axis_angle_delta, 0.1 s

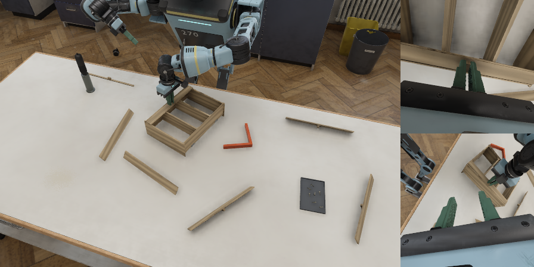R 393 -218 301, 0 71 -71, 71 50 50, 44. L 530 2 104, 0 0 -100, 95 -30 0, 7. Base. Camera 1495 512 1107, -62 -23 -75, -33 94 -2

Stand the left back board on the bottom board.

right position: 0.0 0.0 0.0
left position: 0.0 -0.1 -0.1; gripper: 0.0
base: 0.0 0.0 0.0
